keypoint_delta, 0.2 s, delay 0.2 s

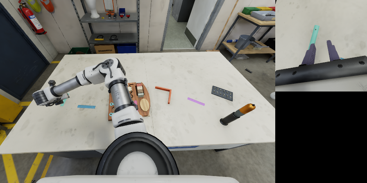R -506 574 399, -27 79 56, 90 0 43, 32. Base. Head 0 52. Camera 657, 0 79 62, 100 0 0

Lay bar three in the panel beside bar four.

R439499497539501527548500497 B500500500 E500500
